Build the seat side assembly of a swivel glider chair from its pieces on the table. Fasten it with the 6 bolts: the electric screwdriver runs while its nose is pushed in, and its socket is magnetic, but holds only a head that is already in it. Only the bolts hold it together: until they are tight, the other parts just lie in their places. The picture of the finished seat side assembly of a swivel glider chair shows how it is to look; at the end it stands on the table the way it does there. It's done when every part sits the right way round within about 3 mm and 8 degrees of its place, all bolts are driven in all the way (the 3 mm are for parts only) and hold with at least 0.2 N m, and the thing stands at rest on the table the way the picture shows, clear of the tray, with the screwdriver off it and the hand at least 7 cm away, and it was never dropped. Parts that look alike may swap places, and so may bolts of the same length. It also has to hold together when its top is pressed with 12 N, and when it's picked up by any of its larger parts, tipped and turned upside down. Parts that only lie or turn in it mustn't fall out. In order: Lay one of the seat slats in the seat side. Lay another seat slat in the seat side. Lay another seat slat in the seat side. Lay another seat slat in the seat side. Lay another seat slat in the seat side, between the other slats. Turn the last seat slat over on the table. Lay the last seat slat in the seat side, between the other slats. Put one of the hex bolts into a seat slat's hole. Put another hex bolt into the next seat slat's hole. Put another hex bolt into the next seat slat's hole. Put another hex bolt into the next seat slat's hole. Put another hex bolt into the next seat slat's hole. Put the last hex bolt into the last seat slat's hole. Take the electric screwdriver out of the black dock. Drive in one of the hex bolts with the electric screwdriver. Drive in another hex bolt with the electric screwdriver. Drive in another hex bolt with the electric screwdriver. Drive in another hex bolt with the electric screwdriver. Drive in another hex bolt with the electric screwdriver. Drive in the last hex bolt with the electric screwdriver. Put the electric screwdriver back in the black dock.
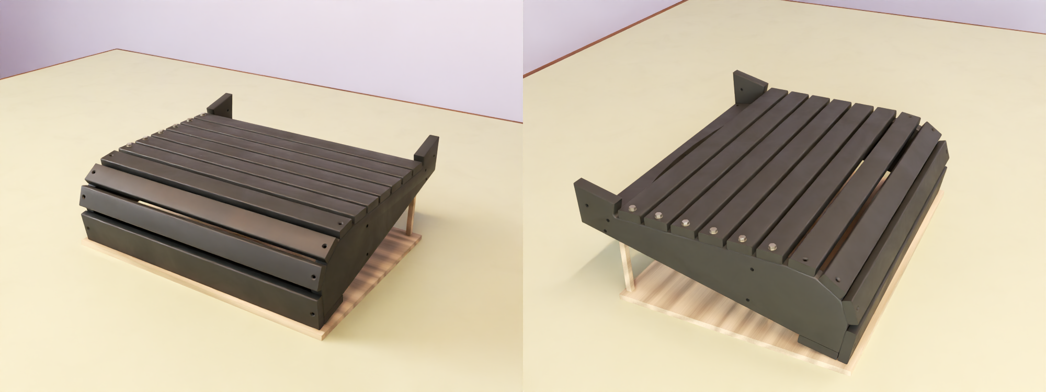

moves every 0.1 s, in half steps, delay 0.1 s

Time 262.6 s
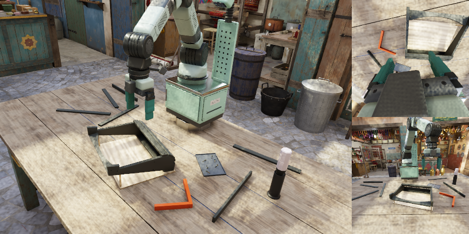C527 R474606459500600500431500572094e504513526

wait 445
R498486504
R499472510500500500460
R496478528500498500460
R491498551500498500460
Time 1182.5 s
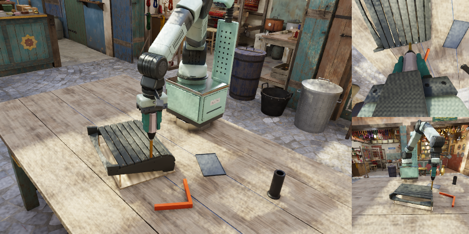C527 R484621457499600503588499548034e521519515

hold
hold
hold
hold
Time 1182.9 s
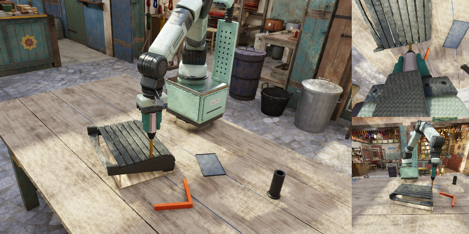C527 R484621457499600503588499548034e521519515

hold
hold
hold
hold
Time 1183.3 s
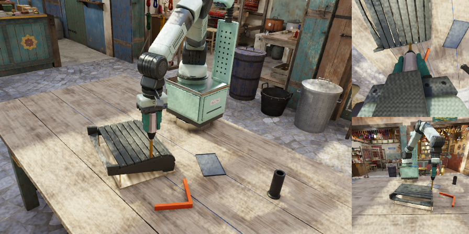C527 R484621457499600503588499548034e521519515

hold
hold
hold
hold
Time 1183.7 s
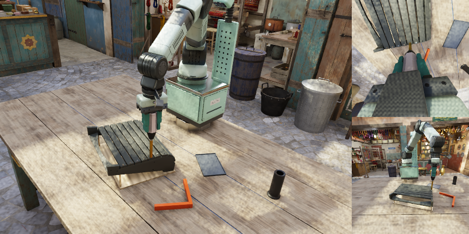C527 R484621457499600503588499548034e521519515

hold
hold
hold
hold
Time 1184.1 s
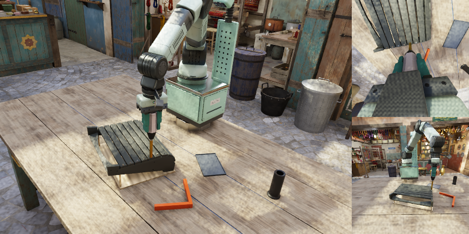C527 R484621457499600503588499548034e521519515

hold
hold
hold
hold
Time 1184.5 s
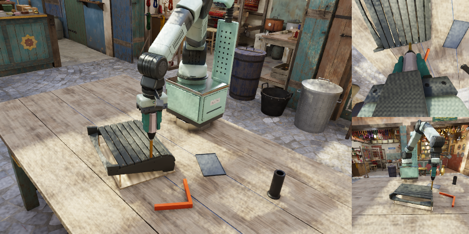C527 R484621457499600503588499548034e521519515

hold
hold
hold
hold
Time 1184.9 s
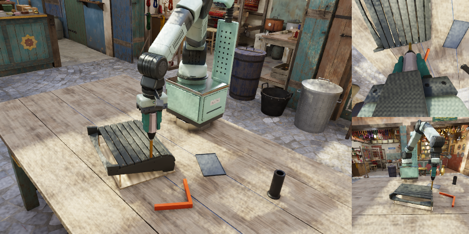C527 R484621457499600503588499548034e521519515

hold
hold
hold
hold
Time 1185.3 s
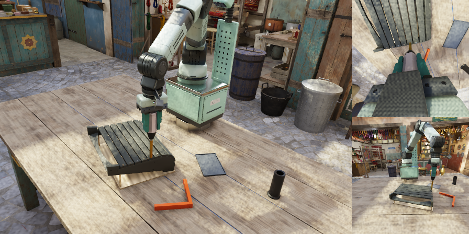C527 R484621457499600503588499548034e521519515

hold
hold
hold
hold
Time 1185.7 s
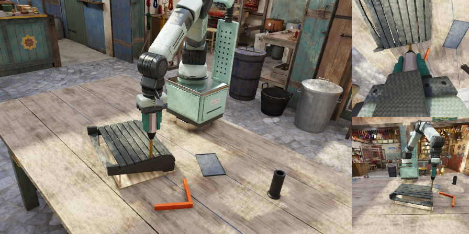C527 R484621457499600503588499548034e521519515

hold
hold
hold
hold
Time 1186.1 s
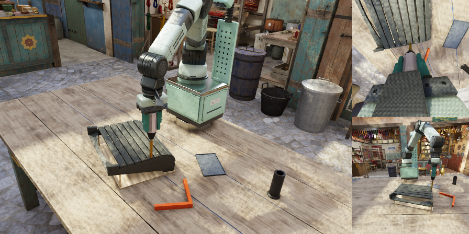C527 R484621457499600503588499548034e521519515

hold
hold
hold
hold
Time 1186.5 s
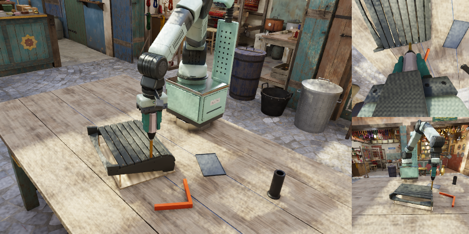C527 R484621457499600503588499548034e521519515

hold
hold
hold
hold
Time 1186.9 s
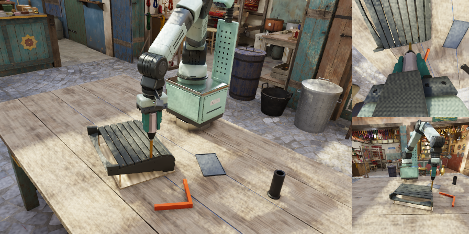C527 R484621457499600503588499548034e521519515

hold
hold
hold
hold
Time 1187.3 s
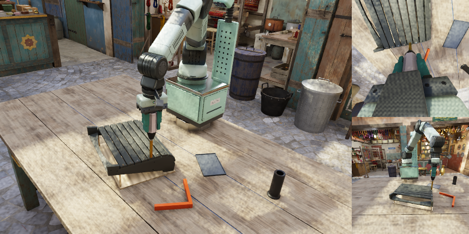C527 R484621457499600503588499548034e521519515

hold
hold
hold
hold
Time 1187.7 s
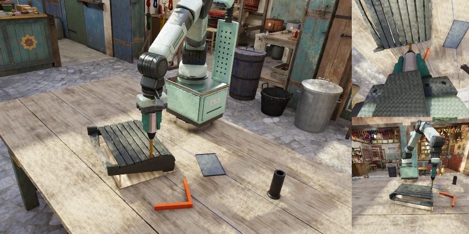C527 R484621457499600503588499548034e521519515

hold
hold
hold
hold
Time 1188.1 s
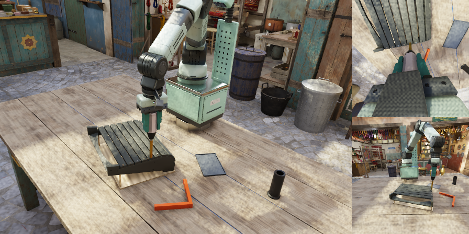C527 R484621457499600503588499548034e521519515

hold
hold
hold
hold
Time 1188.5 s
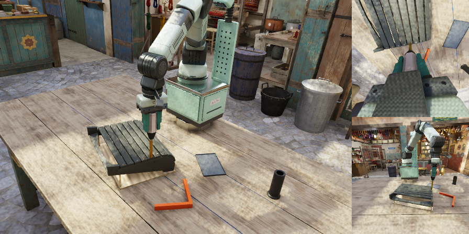C527 R484621457499600503588499548034e521519515

hold
hold
hold
hold
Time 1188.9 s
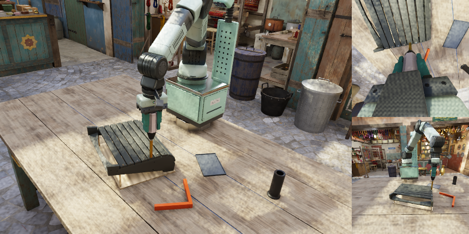C527 R484621457499600503588499548034e521519515

hold
hold
hold
hold
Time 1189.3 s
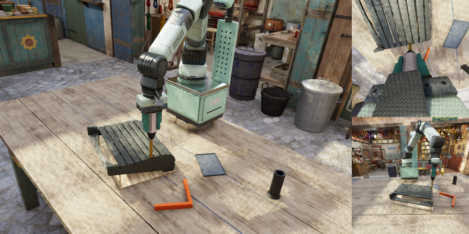C527 R484621457499600503588499548034e521519515

hold
hold
hold
hold
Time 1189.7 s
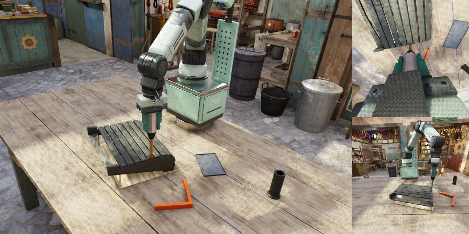C527 R484621457499600503588499548034e521519515

hold
hold
hold
hold
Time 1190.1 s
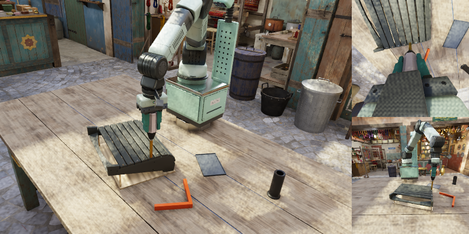C527 R484621457499600503588499548034e521519515

hold
R502502500
R502494500
R504486502
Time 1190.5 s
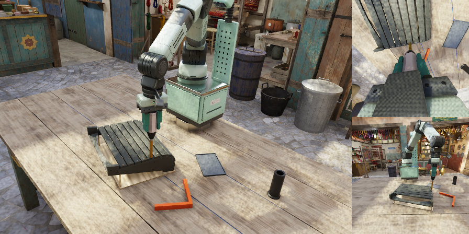C527 R485620457499600503588500548034e521518515

R506482506
R513476509
R521482513
R525490515
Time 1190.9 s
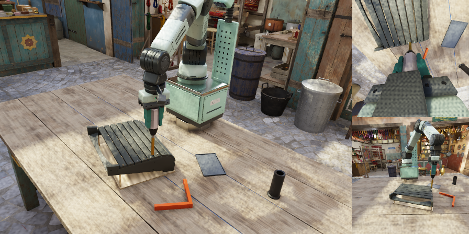C527 R487617459499600502588500548034e522516518

R523496511
R512498507
R506498504
hold
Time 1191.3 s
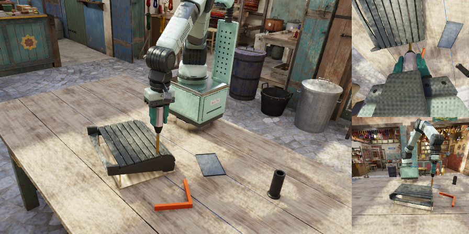C527 R490616461499600503588500548034e524514520

hold
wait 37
R500502500
R502506498
R502508498
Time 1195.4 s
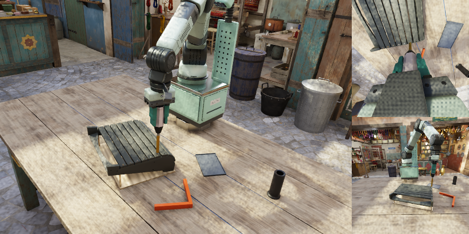C527 R491617461499600503588500548034e525514520

R500508500
R498506502
R498504504
R496504502
